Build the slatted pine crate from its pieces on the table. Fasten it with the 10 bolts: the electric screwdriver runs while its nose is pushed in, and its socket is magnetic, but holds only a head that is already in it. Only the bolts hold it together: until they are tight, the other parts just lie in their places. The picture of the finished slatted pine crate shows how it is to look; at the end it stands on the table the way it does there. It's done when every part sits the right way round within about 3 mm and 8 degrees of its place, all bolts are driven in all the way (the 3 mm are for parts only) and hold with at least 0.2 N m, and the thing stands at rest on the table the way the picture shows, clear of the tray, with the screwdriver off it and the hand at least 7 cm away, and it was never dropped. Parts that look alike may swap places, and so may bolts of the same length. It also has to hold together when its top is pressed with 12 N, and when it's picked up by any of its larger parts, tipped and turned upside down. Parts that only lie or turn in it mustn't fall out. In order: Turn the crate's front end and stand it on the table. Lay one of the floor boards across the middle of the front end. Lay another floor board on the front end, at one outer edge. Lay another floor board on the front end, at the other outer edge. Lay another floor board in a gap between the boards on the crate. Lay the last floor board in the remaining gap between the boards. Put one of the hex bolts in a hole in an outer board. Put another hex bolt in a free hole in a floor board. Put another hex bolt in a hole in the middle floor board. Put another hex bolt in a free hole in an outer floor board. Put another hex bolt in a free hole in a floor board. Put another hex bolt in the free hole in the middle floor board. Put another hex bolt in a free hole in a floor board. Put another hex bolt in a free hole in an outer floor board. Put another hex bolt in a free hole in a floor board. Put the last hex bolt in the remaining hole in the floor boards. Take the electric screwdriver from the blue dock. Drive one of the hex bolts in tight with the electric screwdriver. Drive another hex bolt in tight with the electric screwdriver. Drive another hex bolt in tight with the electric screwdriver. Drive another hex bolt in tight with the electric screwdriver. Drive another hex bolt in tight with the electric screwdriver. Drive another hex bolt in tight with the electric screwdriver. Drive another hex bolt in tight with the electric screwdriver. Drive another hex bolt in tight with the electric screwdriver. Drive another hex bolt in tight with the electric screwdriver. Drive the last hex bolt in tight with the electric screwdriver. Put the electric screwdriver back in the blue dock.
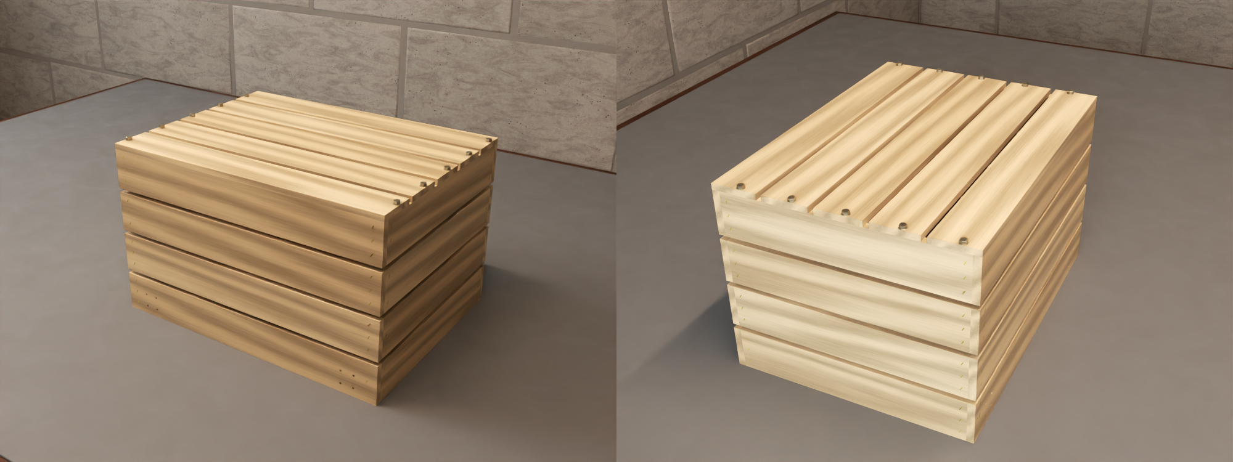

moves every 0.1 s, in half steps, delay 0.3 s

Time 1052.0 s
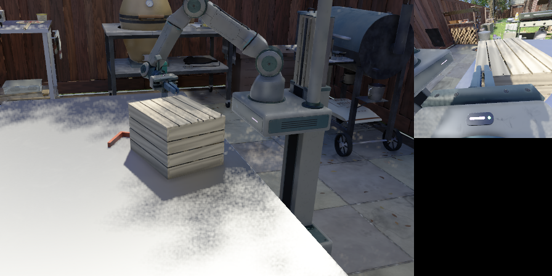C522 R470613655557516419418500443006e487532694

hold
hold
hold
hold
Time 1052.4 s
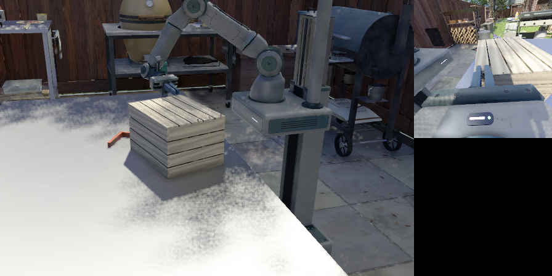C522 R470614655556517419418500443006e487532694

hold
Re501500514
hold
hold
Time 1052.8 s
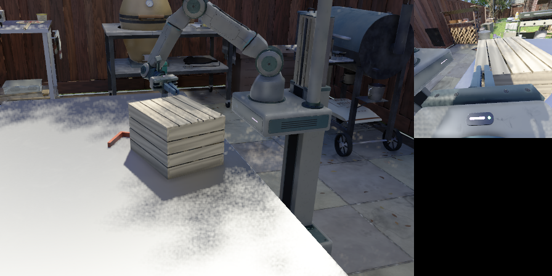C522 R470614655557517419418500443006e487532694

hold
hold
hold
hold
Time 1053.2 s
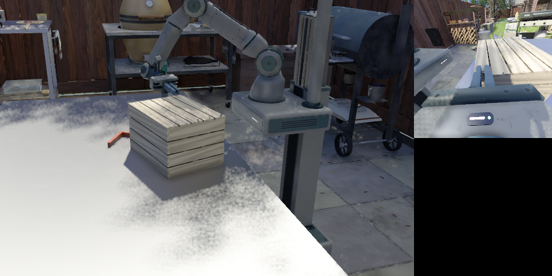C522 R470614655556516419418500443006e487532696

hold
hold
hold
hold
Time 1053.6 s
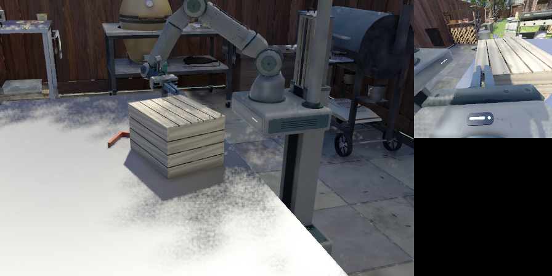C522 R470614655557516419418500443006e487532696

hold
hold
hold
hold
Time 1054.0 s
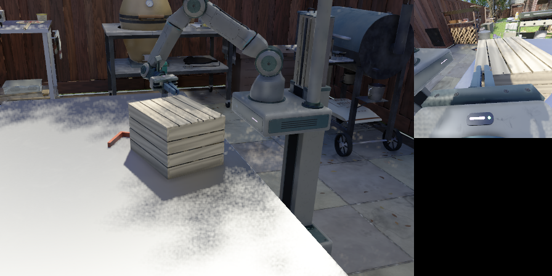C522 R470614655557516419418500443006e487532696

hold
hold
hold
hold
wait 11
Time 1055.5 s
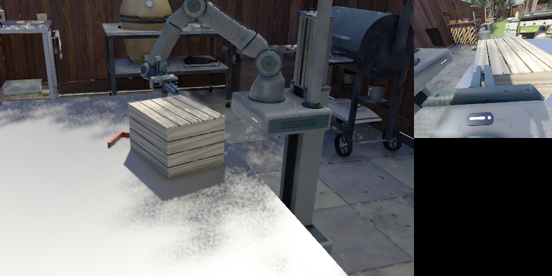C522 R470614655557516419418500443006e487532696

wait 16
R500502500
R500504500
R500504500
R500502500500500500514
R500502500500500500509
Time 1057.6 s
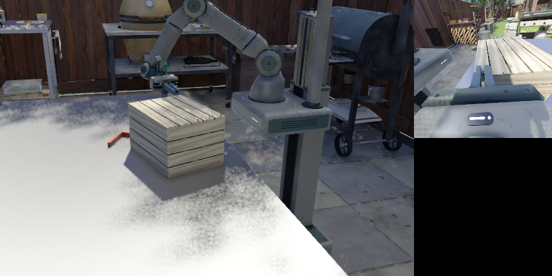C522 R470614655557516419418500443006e487532696

hold
R498494504
R493484508
R486474518
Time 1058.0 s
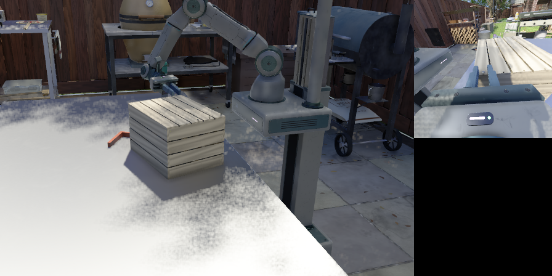C522 R470615655557516419418500443020e487533696

R481466527501502502500
R480480540509506506500
R486506554520510510503
R487534568529514515500
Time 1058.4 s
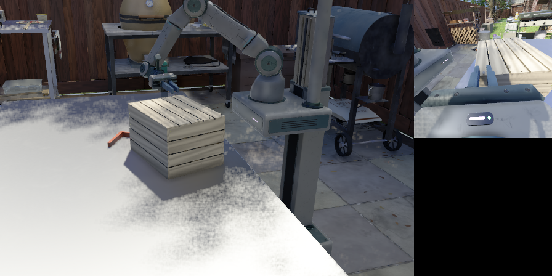C522 R469612657557516419418500443015e488531697

R487554583539518521495
R489562591543522523500
R489564594545522523500
R486564594547522522500
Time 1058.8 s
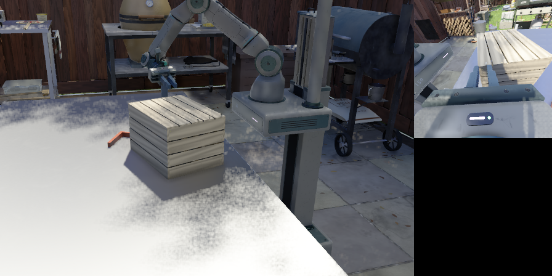C522 R465612668549531419414502449018e491527700

R486562597549520521500
R484560598549520518500
R482562599549522515500
R484562598551522514500
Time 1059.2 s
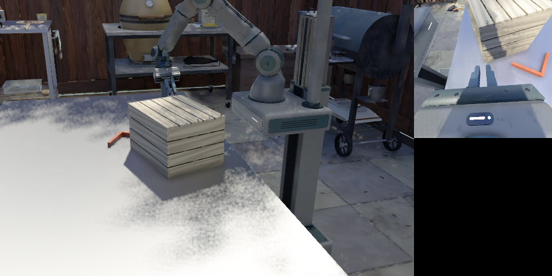C522 R463626688529563428407502464013e496522702

R488560597551520511500
R491558597550520510500
R491558600552522508500
R492552592546520508500
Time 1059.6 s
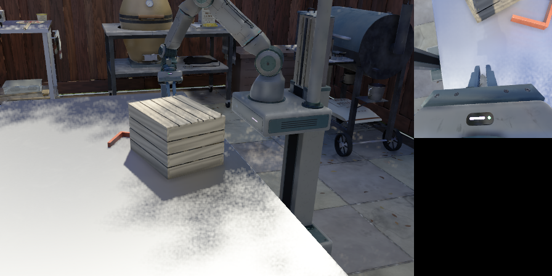C522 R460638707513585449402502479013e497521701

R493544576539516508500
R494538552526512505500
R496532528517506502500
R497524512
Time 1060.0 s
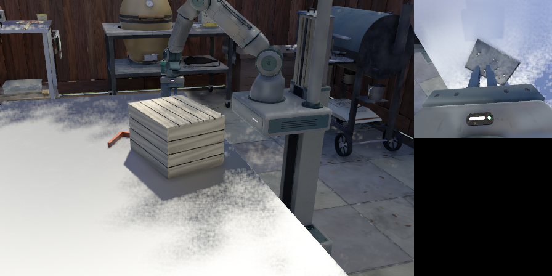C522 R459651731502599486400501496013e494524698

R500518503
R500512500
R500506500
R500502500
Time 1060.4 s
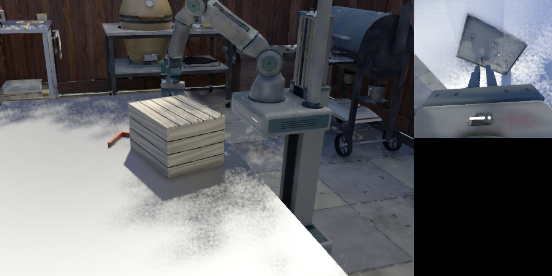C522 R458658739499600500400499502013e490528697

R500502500
hold
hold
hold
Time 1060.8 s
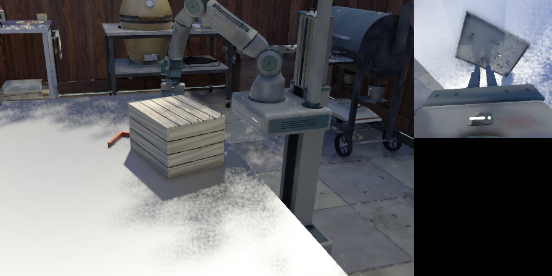C522 R458660739499600500400499502013e489529698

hold
hold
hold
hold
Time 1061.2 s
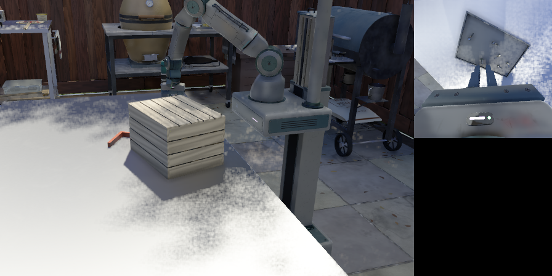C522 R458660739499600500400499502013e489530698

hold
hold
hold
hold
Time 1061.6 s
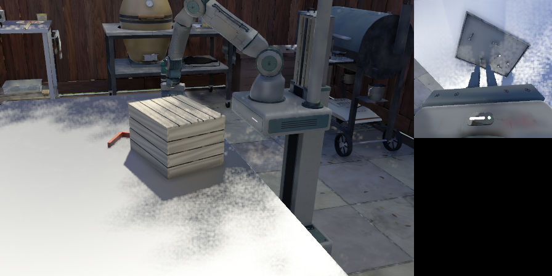C522 R458660739499600500400499502013e489530698

hold
hold
hold
hold
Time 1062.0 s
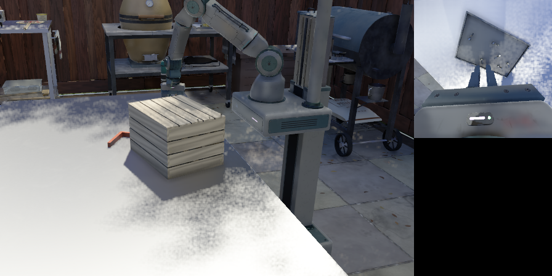C522 R458660739499600500400499502013e489530698

hold
hold
R501502492
R502504483500502500500
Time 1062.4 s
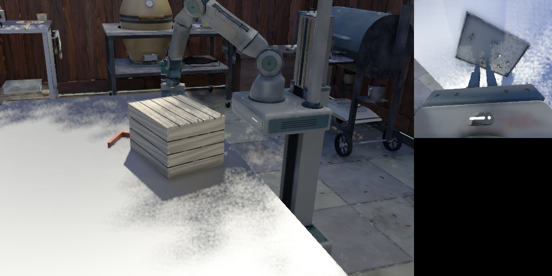C522 R458660739499600500400499502013e489530698

R502506473
R503508470502502499500
R503512478
R502514486
R502512496
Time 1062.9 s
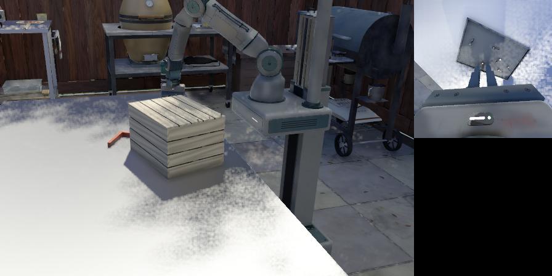C522 R459661736499600500400499503013e489529696

R502510499
R500506500
R500504503
hold
